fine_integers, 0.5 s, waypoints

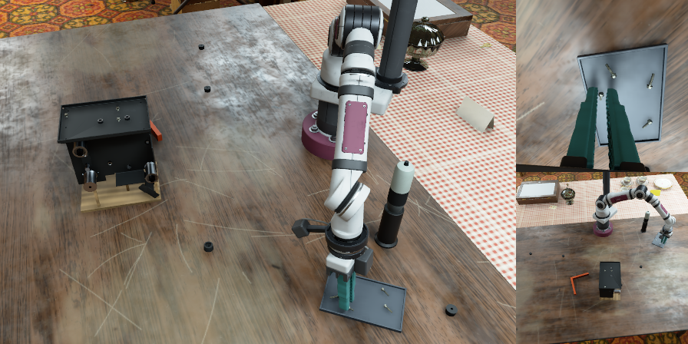R 474 179 27, 2 13 -99, -99 12 0, 10. Camera 1024 250 795, -68 -31 -66, -42 91 1
47438,17944,2662,-20152,22728,1365,962

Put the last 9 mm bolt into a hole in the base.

47494,17966,2171,-20141,22731,1366,981
